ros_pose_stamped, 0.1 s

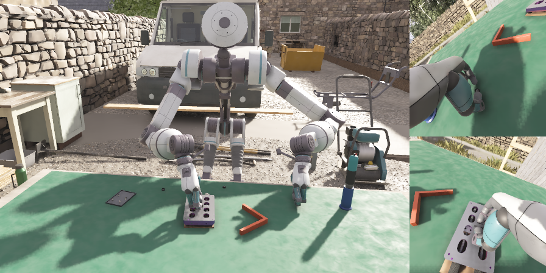R 867 -30 37, -6 27 -96, 100 6 -5, 5, tips 24 40 133, 26 76 135, 9 55 92. L 738 361 4, 6 0 -100, -100 0 -6, 13, tips 24 -34 133, 26 -82 135, 9 -54 93. Base. Camera 1922 126 689, -94 -12 -33, -13 99 0
right_pose: {position: {x: 0.8670, y: -0.0299, z: 0.0369}, orientation: {x: -0.680, y: -0.719, z: -0.079, w: 0.118}}
right_gripper: {position: 0.0049}
right_thumb: {thumb_x: 0.0238, thumb_y: 0.0402, thumb_z: 0.1334}
right_index: {index_x: 0.0263, index_y: 0.0764, index_z: 0.1355}
right_middle: {middle_x: 0.0089, middle_y: 0.0546, middle_z: 0.0924}
left_pose: {position: {x: 0.7383, y: 0.3615, z: 0.0039}, orientation: {x: -0.708, y: 0.706, z: -0.021, w: 0.020}}
left_gripper: {position: 0.0131}
left_thumb: {thumb_x: 0.0244, thumb_y: -0.0345, thumb_z: 0.1331}
left_index: {index_x: 0.0257, index_y: -0.0818, index_z: 0.1352}
left_middle: {middle_x: 0.0085, middle_y: -0.0542, middle_z: 0.0929}
base: {forward: 0.0000, left: 0.0000, turn_left: 0.000}

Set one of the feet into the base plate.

right_pose: {position: {x: 0.8669, y: -0.0299, z: 0.0368}, orientation: {x: -0.681, y: -0.718, z: -0.080, w: 0.118}}
right_gripper: {position: 0.0052}
right_thumb: {thumb_x: 0.0237, thumb_y: 0.0402, thumb_z: 0.1330}
right_index: {index_x: 0.0262, index_y: 0.0766, index_z: 0.1353}
right_middle: {middle_x: 0.0082, middle_y: 0.0547, middle_z: 0.0918}
left_pose: {position: {x: 0.7383, y: 0.3615, z: 0.0014}, orientation: {x: -0.708, y: 0.706, z: -0.021, w: 0.020}}
left_gripper: {position: 0.0134}
left_thumb: {thumb_x: 0.0244, thumb_y: -0.0342, thumb_z: 0.1332}
left_index: {index_x: 0.0261, index_y: -0.0822, index_z: 0.1349}
left_middle: {middle_x: 0.0085, middle_y: -0.0548, middle_z: 0.0935}
